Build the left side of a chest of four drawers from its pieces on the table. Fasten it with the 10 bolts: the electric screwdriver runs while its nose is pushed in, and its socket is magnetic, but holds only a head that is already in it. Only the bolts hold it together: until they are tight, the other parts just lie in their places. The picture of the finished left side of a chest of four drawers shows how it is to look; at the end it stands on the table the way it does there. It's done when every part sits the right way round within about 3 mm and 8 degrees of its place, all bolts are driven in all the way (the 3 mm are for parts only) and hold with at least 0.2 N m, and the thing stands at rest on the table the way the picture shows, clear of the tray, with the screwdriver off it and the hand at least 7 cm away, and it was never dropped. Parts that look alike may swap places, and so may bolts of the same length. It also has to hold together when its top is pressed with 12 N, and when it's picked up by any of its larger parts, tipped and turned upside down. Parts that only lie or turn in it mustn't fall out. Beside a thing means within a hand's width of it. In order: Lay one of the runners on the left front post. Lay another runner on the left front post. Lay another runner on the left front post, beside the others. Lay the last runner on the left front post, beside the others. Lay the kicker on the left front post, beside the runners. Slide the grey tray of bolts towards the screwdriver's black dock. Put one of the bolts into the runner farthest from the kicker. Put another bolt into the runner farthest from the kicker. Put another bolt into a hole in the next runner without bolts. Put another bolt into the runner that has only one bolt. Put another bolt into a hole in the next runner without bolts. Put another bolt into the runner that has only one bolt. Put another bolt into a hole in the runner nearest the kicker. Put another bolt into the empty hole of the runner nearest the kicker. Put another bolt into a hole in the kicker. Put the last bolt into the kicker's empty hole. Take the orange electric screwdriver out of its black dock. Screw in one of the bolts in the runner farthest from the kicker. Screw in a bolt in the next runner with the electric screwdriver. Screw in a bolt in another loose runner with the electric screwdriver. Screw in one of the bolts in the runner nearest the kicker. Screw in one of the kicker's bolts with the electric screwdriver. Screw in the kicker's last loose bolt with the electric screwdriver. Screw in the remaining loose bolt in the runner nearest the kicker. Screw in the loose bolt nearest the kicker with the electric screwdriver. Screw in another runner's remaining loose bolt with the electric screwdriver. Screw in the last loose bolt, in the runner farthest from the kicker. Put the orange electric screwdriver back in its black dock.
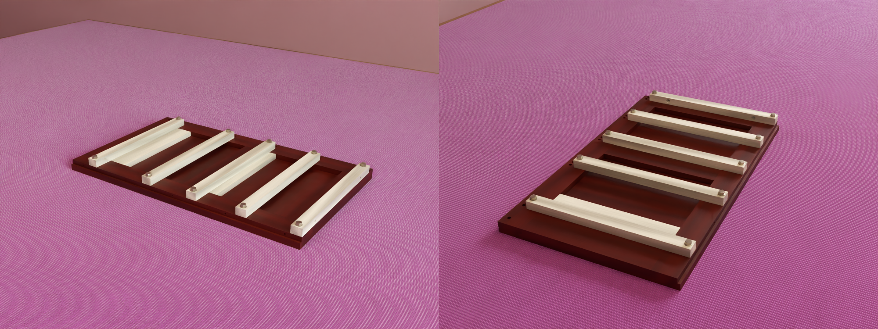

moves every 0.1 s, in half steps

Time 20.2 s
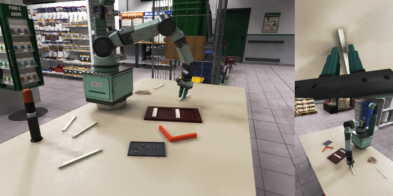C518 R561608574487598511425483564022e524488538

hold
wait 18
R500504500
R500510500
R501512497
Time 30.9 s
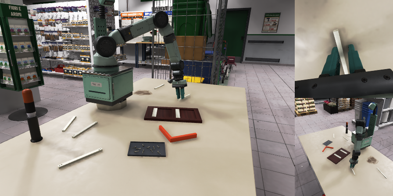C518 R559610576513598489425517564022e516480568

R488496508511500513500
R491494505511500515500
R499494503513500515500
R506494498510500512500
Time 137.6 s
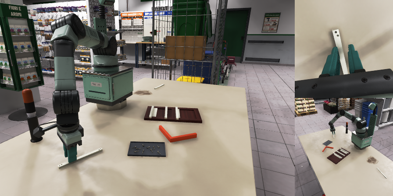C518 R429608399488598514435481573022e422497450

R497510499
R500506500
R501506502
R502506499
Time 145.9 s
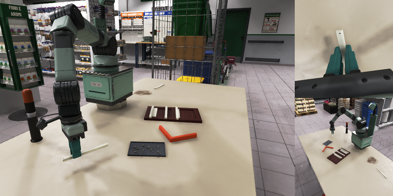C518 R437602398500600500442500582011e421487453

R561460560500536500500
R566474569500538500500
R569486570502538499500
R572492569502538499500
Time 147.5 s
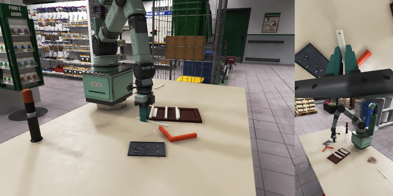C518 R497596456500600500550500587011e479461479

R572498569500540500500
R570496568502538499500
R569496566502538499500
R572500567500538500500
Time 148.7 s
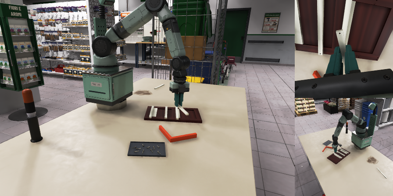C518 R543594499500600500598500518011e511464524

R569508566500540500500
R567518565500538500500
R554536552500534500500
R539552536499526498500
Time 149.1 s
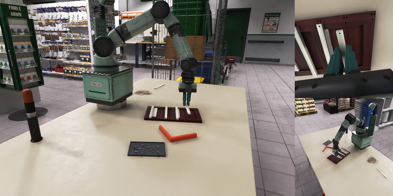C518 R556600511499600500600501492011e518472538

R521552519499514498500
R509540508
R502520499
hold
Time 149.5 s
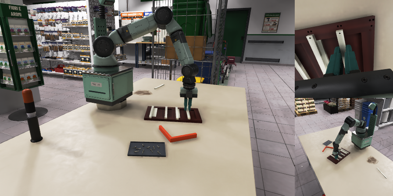C518 R558607513500600500599500489011e521480539

hold
hold
R500500500500502500500
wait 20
R500502500
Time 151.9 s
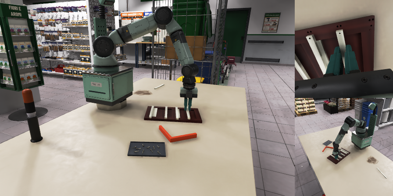C518 R558607513500600500599500488011e521480539

hold
R500504500
R500504500
R500504500
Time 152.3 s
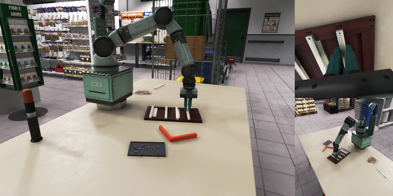C518 R558607513500600500599500488011e521480539

R502504499
R502504499
R500504500
hold
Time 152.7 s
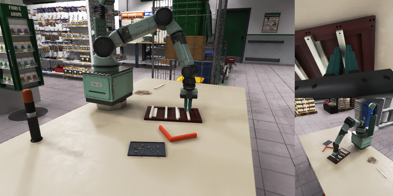C518 R558608513500600499599500488011e522481539

hold
hold
hold
hold
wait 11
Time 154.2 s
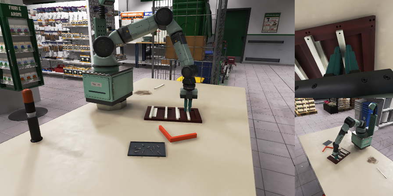C518 R558608513500600500599500488011e522481539

hold
hold
hold
hold
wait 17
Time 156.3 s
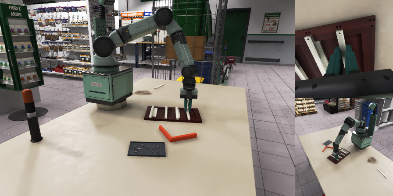C518 R558608513500600500599500488011e522481539

hold
hold
hold
hold
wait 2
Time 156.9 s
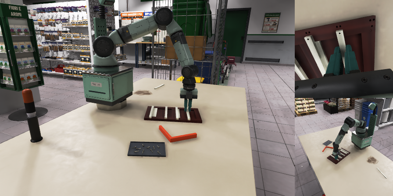C518 R558608513500600500599500488011e522481539

hold
hold
hold
hold
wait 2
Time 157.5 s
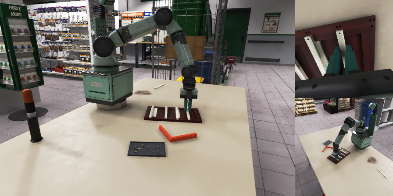C518 R558608513500600500599500488011e522481539

hold
hold
hold
hold
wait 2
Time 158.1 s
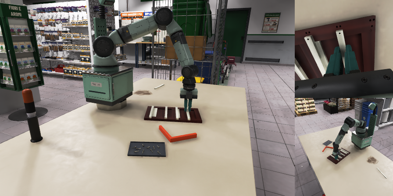C518 R558608513500600500599500488011e522481539

hold
hold
hold
hold
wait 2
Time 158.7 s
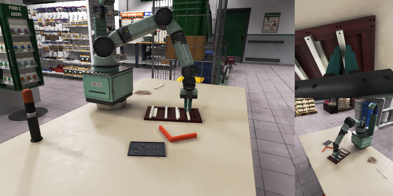C518 R558608513500600500599500488011e522481539

hold
hold
hold
R500502500501500502514
R500502500501500502511
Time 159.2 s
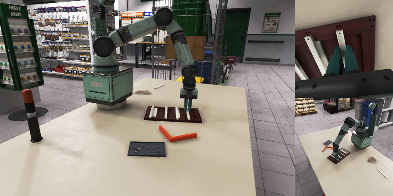C518 R558608513500600500599500488018e522481539

hold
hold
R501494502500500500540
R497474505500498500540
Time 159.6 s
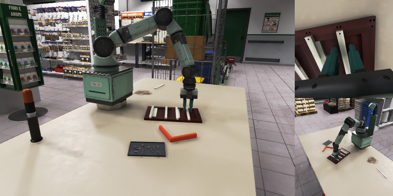C518 R558608513499600500599501488032e522481539

R494454514500492500540
R489444543500480500531
R483448573500470500500
R478462595500464500500
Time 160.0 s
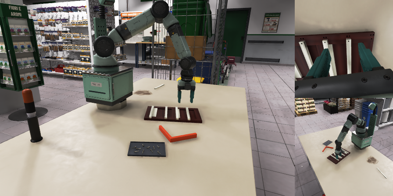C518 R555597524500600500600500504062e517471545

R475480600500462500500
R476494602500462500500
R474500603500462500500
R473504605500462500500
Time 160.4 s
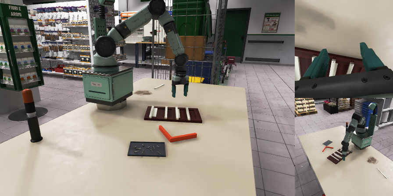C518 R550595546500600500595500531070e512466556

R473504605500462500500
R471504606501462502500
R472504603500462500500
R474504603500462500500
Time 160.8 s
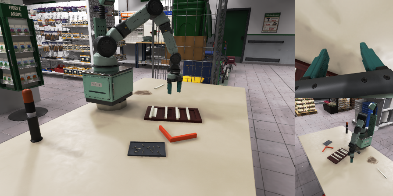C518 R545596565500600500585500553070e507465568

R473504605500462500500
R474504603501464502500
R475502607503462501500
R476502602502462499500
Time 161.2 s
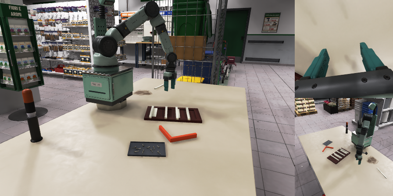C518 R539597589500600500564500577070e502466580

R475502605500462500500
R475502605500462500500
R474502603500462500500
R472504603500462500500
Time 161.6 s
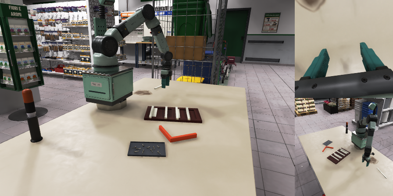C518 R533597611500600500540500592070e495469591

R471506608500462500500
R472508603502464499500
R472508603502462499500
R472508603500462500500e469534548
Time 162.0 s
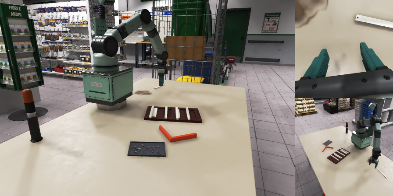C518 R527599633500600500514500599070e489475601

R473506607500462500500
R473504612500462500500
R475500607500464500500
R473500607502462499500
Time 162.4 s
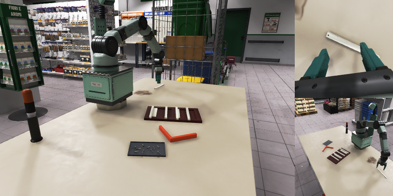C518 R522599656500600500487500599070e483484611

R477500598502464499500
R480502582500474500500
R482502562500484500500
R491502530
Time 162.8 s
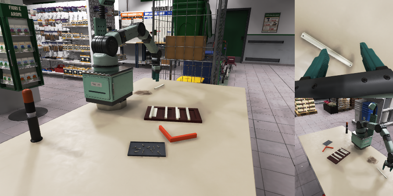C518 R518600672500600500470500595070e480494616

hold
R503500501502500499500
hold
hold
hold
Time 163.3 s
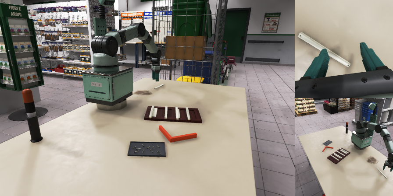C518 R518600672500600500470500595070e480494617

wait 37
R501500496500498500460
R503502484500490500460
R506504473500482500460
R507506468500474500460
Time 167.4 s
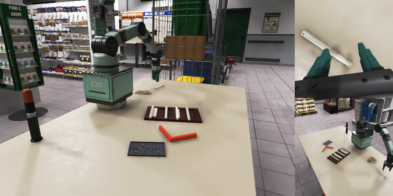C518 R518600669500600501463500593055e481492615

R507508468500468500471
R504508472500466500500
R505508471500466500500
R505508471500466500500
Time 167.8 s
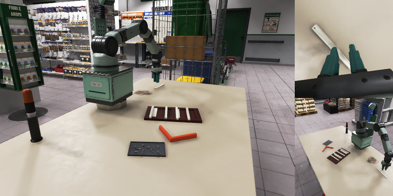C518 R519602664500600501445500584026e485489612

R507508470500466500500
R505510469498464501500
R505512471498466501500
R504514473500466500500
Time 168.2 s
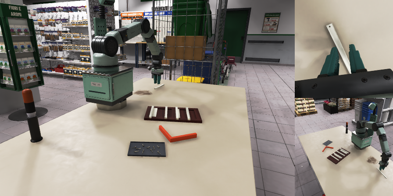C518 R521604657500600500424500565026e488487609

R505514475500470500500
R503518484500480500500
R503522491
R503516495500498500500
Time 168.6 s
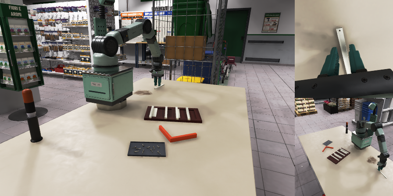C518 R521608653500600500415500552026e491488607

R501506497
hold
hold
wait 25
R498502501
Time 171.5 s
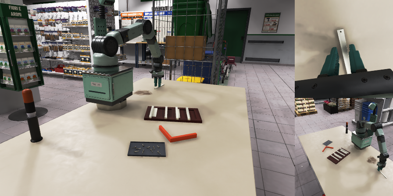C518 R522608653500600500415500552026e491489607

R498508501
R499514503
R501514502
R500510500
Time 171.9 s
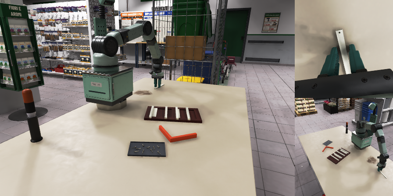C518 R521611653500600500415500552026e492491608

R499506498
hold
hold
R500500500500500500474
hold
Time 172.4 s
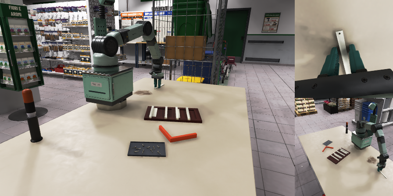C518 R521611653500600500415500552026e492491608

hold
hold
hold
hold
R500486500
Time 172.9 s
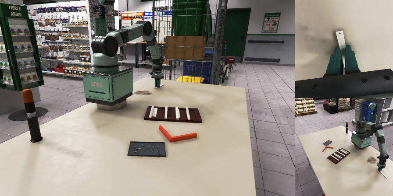C518 R521611653500600500415500552011e492491608

R501464497500504500500
R505448484500514500500
R515448462500526500500
R522456443501534502500
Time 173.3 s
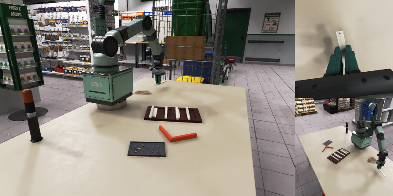C518 R523601648500600501422500563011e491483605

R526468435499538503500
R526480431498540501500
R526486429500540500500
R526492429500538500500
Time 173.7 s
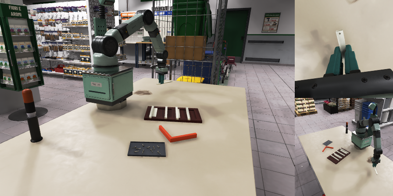C518 R529597633500600501443499582011e493475598

R527494426500540500500
R527496426498540501500
R526496424498540501500
R527496426500538500500
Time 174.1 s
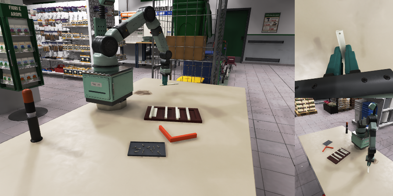C518 R534596617500600500469500595011e496471592

R529496426500538500500
R529496428500540500500
R528496428500540500500
R527496426500540500500
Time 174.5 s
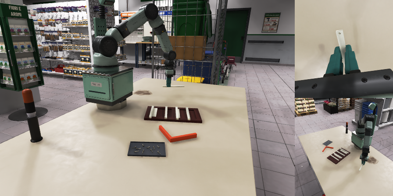C518 R540596602500600501498499600011e500468584

R528496428500538500500
R525498427500538500500
R527498426500540500500
R528498424498540501500
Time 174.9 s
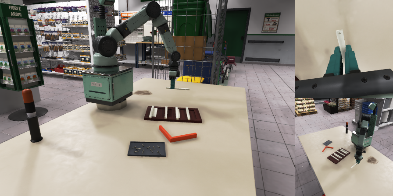C518 R545595589500600501523499597011e504467577

R529498426498538501500
R529498426499538498500
R527498426499540498500e514500472
R525498427500540500500
